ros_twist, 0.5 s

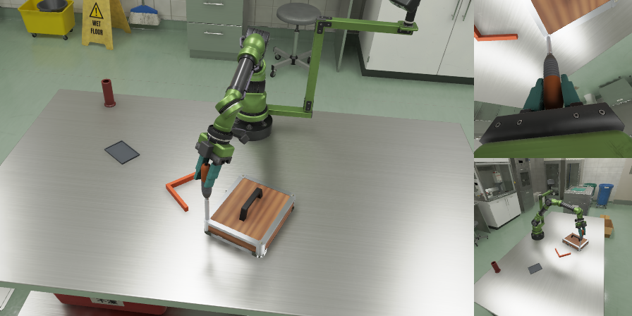R 561 -89 223, 31 -26 -91, 64 77 0, 33. Camera 1494 81 1092, -76 -7 -64, -11 99 3

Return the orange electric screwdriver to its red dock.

twist: {linear: {x: -0.001, y: 0.005, z: 0.005}, angular: {x: 0.00, y: 0.00, z: 0.00}}
gripper: {position: 0.023}
